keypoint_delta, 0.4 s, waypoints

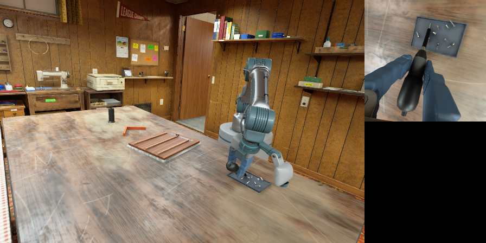R 243 386 689, -1 94 35, 61 28 -74, 31. Base. Camera 1213, 2 28 96, 100 -7 0

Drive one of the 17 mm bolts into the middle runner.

R506499507505503492494498506
